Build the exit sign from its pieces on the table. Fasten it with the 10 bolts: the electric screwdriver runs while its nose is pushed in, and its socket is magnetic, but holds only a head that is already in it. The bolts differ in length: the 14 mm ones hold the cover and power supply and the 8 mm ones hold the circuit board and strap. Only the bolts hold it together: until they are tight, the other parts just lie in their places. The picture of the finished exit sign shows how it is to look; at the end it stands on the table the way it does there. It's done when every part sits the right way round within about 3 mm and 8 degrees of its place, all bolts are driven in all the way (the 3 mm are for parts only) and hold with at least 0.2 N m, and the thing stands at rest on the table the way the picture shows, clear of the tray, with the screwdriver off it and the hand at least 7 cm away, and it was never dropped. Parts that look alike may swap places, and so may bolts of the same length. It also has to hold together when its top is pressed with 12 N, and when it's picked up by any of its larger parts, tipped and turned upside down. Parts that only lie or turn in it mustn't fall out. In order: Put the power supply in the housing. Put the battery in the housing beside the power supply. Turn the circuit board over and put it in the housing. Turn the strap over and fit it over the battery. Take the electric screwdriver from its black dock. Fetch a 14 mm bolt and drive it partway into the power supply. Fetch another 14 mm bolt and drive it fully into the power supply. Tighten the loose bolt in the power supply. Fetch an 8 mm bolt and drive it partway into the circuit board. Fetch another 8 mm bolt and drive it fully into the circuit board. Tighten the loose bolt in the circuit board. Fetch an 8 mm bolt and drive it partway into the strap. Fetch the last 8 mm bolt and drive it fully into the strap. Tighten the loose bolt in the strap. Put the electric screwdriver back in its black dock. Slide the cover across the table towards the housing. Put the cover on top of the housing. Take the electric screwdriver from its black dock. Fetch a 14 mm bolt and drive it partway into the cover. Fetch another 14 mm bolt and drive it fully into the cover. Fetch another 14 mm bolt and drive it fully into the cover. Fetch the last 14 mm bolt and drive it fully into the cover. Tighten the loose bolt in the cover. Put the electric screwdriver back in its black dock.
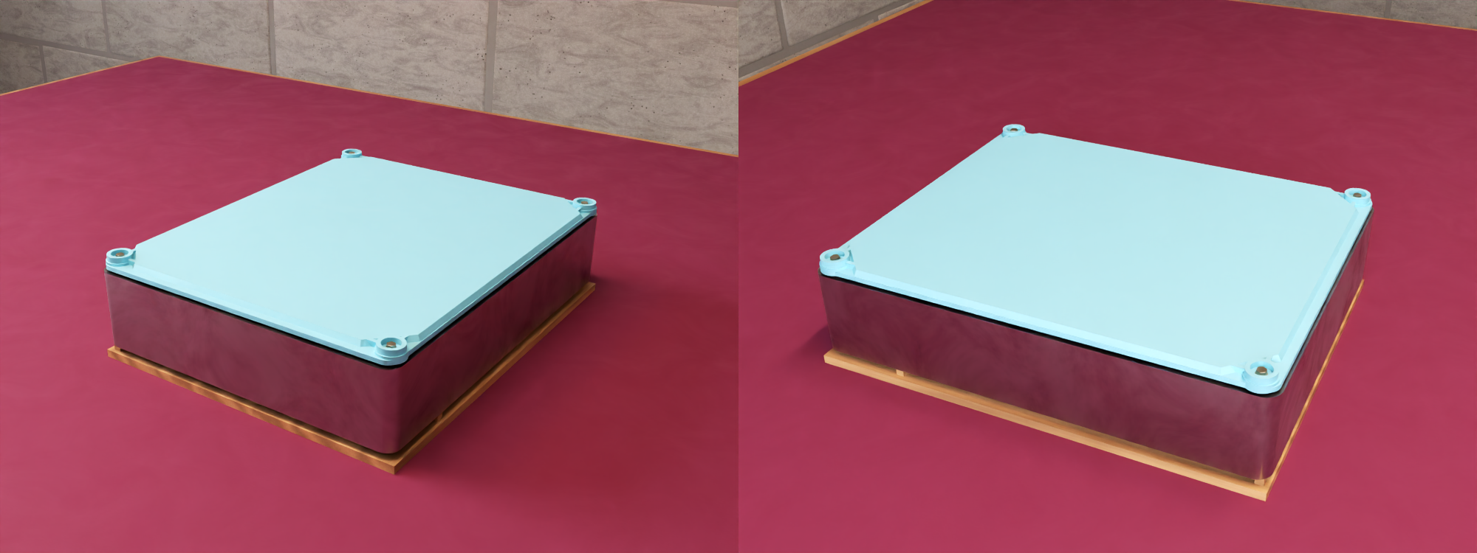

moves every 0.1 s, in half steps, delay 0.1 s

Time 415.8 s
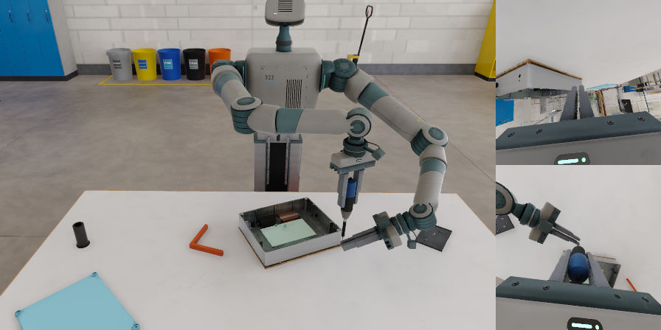C527 R576662493500600500408500460037e499600529 L577703492411546502497500400006e666640565

R443500573 L591504519513496476500
R431502584 L608510530518492462500
R424502591 L613514544522490452503
R420504592503502500500 L619514553524488448500
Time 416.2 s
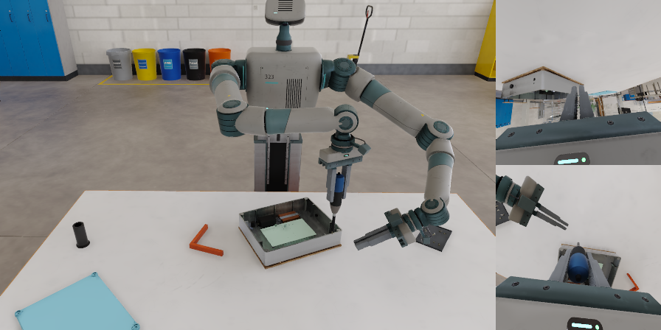C527 R568662503500600499408500460037e486603527 L591704495416555503500506400006e672633568

R421504594 L621514557522486446500
R421506594 L621512560522484446500e544428527
R426506595 L621512560519482446500
R426508595 L619512561518482445500
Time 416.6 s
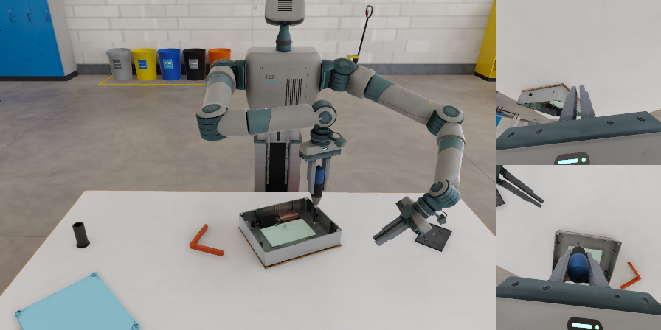C527 R555663518501600499408500461037e471606527 L611707504436577506512518402008e681621574

R426508592 L619510561517480446500
R424506591501502501500 L618508563515480445500
R423504590 L618508563512478445500
R424504591 L618508560510478445500
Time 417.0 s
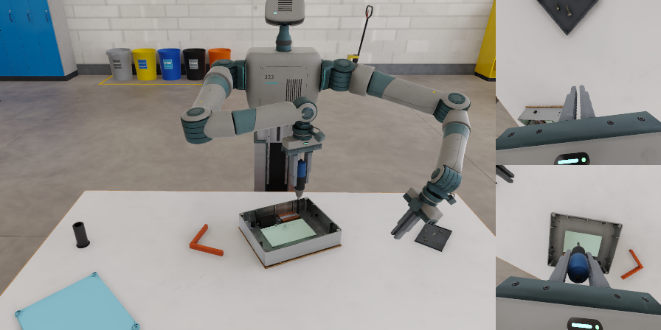C527 R543665533501600499408500461037e458609529 L631710514462592509529521407008e687612580

R424504591 L619506559508478443500e517472525
R431518584e445492513 L619504559507478445500
R440538573 L618504560504478445500
R457554553e465516513 L602514553501480450500
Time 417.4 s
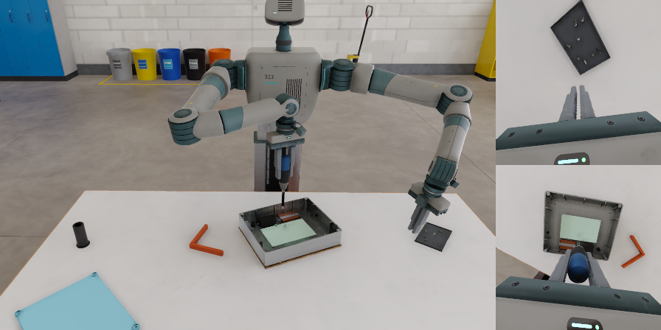C527 R531667548501600499408500462037e448610531 L652711524491599511547514413008e691607586

R475560531 L579526542500484460500
R489550514 L550532524500490475500
R496536504 L526530514500494486500
R499520501 L509522506
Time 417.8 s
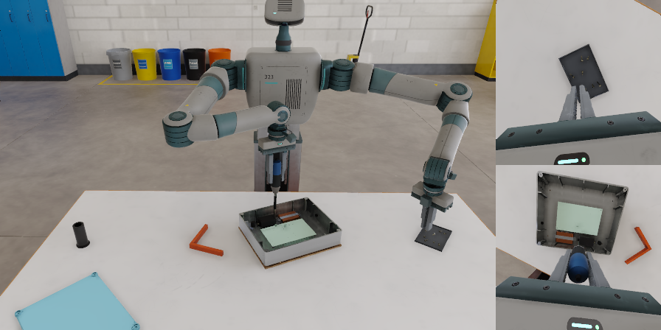C527 R525677554500600500408500462037e443615533 L667715532514598512557502418008e693607589

R500510503 L501514504
R499504504
hold
hold
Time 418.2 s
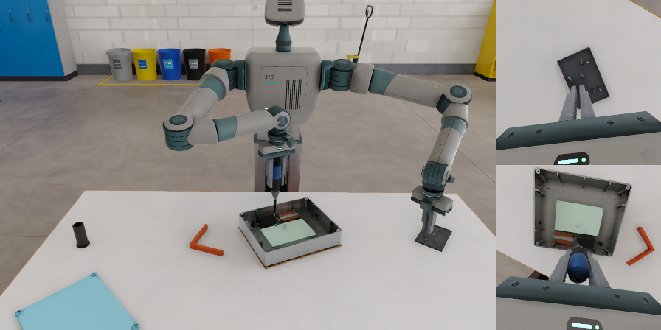C527 R525680554500600500408500462037e443617534 L668719532516598512558500419008e692608588

hold
hold
hold
hold
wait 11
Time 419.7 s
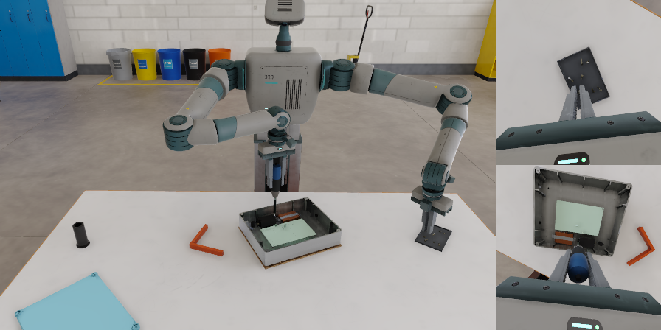C527 R525680554500600500408500462037e443617534 L668719532516598512558500419008e692608588

hold
hold
hold
hold
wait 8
